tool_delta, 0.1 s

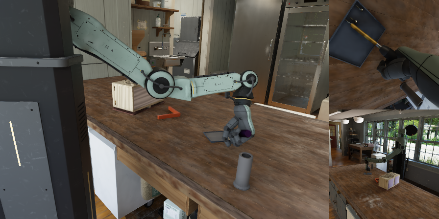R 240 396 756, -70 63 -33, 70 69 -17, 0, tips 44 76 123, 27 50 77, 7 48 77, -13 45 71. Base. Camera 425, 1 32 95, 100 -2 0

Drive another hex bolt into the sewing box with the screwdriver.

R502501501499500500500t499502499i501507493m500504498r500501498
